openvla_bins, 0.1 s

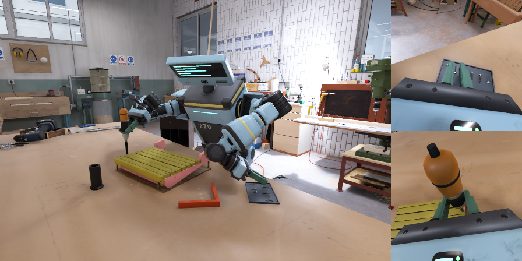R -317 -1 993, -49 70 -52, -80 -13 58, 35. L 249 182 822, 87 50 6, -6 22 -97, 13. Base. Camera 1153, 0 -98 -22

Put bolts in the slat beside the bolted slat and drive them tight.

128 128 128 128 128 128 0 128 128 128 128 128 128 30 128 128 128
